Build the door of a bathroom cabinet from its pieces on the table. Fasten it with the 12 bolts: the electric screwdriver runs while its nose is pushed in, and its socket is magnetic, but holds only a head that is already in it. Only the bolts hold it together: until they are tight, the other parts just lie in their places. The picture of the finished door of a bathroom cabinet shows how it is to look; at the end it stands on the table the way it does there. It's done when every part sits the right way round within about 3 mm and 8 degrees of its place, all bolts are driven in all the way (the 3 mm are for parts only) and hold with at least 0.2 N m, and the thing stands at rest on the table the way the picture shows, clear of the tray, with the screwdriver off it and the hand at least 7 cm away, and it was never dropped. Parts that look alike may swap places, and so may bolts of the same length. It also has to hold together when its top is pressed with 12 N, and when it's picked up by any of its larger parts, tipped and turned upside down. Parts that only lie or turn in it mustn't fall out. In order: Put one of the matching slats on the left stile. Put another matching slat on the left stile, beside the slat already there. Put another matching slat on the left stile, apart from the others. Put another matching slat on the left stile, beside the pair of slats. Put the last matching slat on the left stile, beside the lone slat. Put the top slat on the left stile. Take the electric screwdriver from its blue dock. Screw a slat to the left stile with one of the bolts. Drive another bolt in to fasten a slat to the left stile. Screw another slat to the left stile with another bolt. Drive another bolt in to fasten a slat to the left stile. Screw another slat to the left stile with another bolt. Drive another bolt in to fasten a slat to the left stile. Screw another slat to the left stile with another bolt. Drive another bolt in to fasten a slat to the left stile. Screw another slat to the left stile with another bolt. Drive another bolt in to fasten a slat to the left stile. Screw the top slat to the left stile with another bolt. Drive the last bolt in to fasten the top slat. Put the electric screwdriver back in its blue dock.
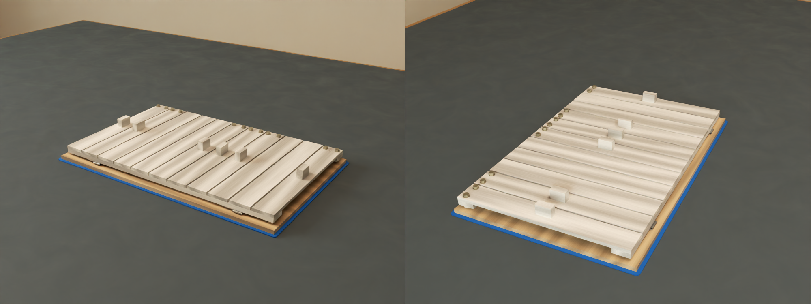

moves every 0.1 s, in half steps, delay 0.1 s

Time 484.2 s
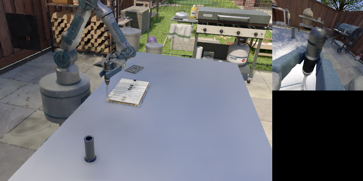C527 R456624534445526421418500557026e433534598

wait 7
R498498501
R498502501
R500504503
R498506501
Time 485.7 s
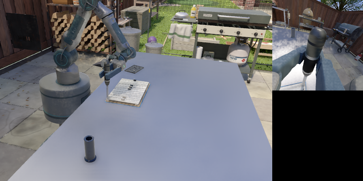C527 R456625534445526420418501557026e434534598

R498504501
R498504501
R497506500
hold
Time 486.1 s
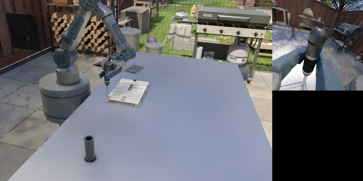C527 R456626534445526420418501557026e435534598

hold
hold
hold
hold
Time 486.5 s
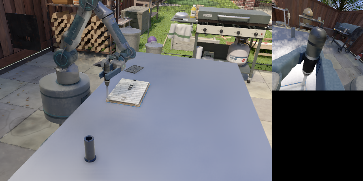C527 R455626534445526421418501557026e435534598

hold
hold
hold
hold
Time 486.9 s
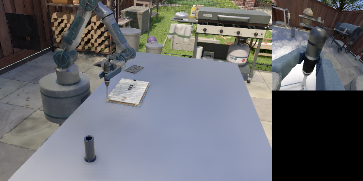C527 R455626534445526421418501557026e435534598

hold
R496504501
hold
R497504500
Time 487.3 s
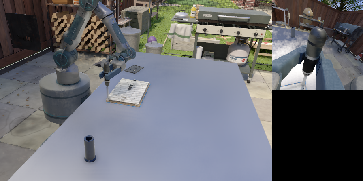C527 R455626534445526420418501557026e435534598

hold
R500504500
hold
R498506501
